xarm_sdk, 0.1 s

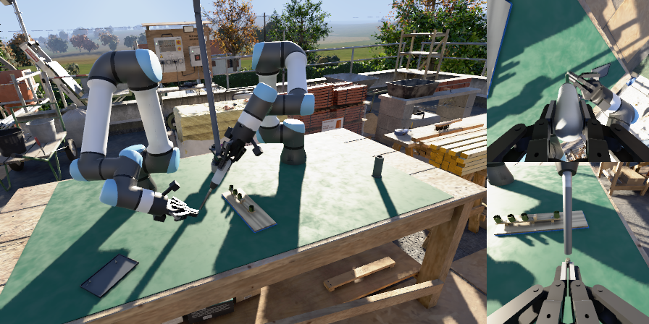R 489 -240 108, 0 85 -53, 100 0 0, 2. L 488 -98 269, 2 -58 -82, 57 -66 48, 31. Camera 1313 -317 676, -85 29 -43, 35 94 -5
right.set_servo_cartesian([489.1, -239.8, 107.9, -179.7, -57.9, 89.8])
right.set_gripper_position(18)
left.set_servo_cartesian([487.7, -98.3, 269.0, 149.4, 18.3, 30.4])
left.set_gripper_position(313)

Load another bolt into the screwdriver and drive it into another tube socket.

right.set_servo_cartesian([490.0, -235.3, 113.7, -183.1, -53.3, 93.1])
right.set_gripper_position(0)
left.set_servo_cartesian([487.6, -98.1, 269.9, 149.2, 18.4, 30.3])
left.set_gripper_position(217)
